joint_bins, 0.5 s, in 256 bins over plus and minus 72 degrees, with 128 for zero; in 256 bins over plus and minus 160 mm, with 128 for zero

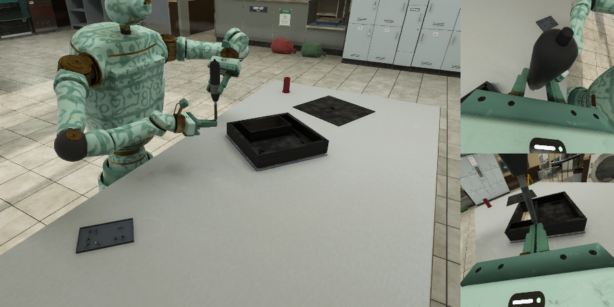R joints 72 45 -88 126 -2 -31 -98, 494 6 910, 56 81 -19, 82 -57 0, 2. L joints 95 36 -65 105 129 -78 -1, 500 13 1041, 0 -75 -66, -100 0 0, 35. Torso joints 224. Base. Camera 1085 -910 1407, -43 75 -50, 87 49 0

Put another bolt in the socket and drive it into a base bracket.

128 128 128 128 128 128 128 0 128 128 128 128 129 128 128 0 128 128 128 128
